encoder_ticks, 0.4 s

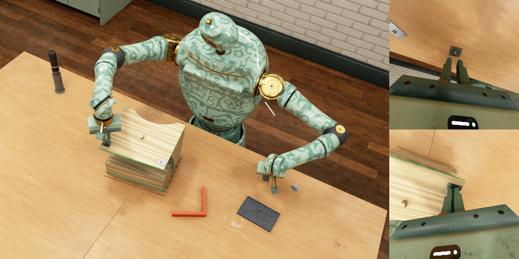R joints 126 24 -101 58 -117 123 -49, 654 -214 217, -3 -3 -100, 64 -77 1, 3. L joints 63 79 -56 120 -123 127 12, 344 359 37, -45 -14 -88, 29 -96 0, 13. Torso joints 174. Camera 1436 442 1442, -61 -24 -75, -45 89 8
3479,2319,903,2707,712,3453,1486,3,2770,2950,1412,3412,651,3496,2185,13,174

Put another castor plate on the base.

3473,2323,906,2716,711,3446,1495,0,2770,2950,1412,3411,650,3497,2185,13,174
